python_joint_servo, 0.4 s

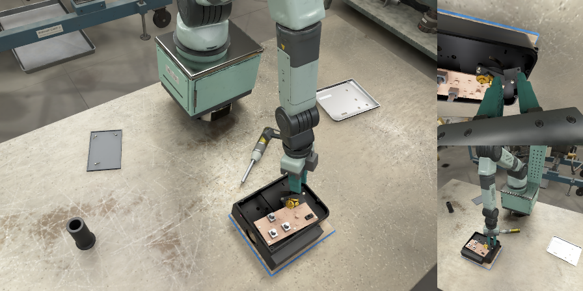R joints 11 44 11 123 8 -3 -34, 455 -18 99, 29 10 -95, -37 93 -1, 26. Camera 662 -489 829, -46 40 -80, 57 82 8
arm.servo_j([0.187, 0.775, 0.188, 2.144, 0.136, -0.053, -0.589])
arm.gripper.move(0.026)

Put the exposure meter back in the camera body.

arm.servo_j([0.186, 0.782, 0.188, 2.139, 0.135, -0.054, -0.589])
